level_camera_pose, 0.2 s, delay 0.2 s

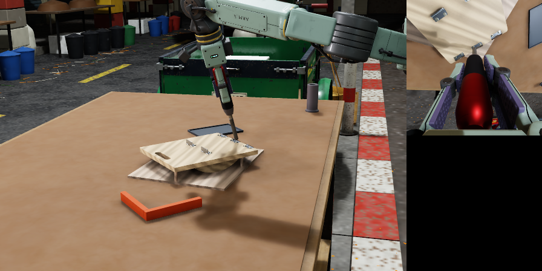R 47 296 1405, 23 94 25, -7 -24 97, 29. Base. Camera 483, -1 28 96, 100 2 0
R512574601523594525493476597029 B500500500

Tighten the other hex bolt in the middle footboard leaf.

R518568608508599509496491599015
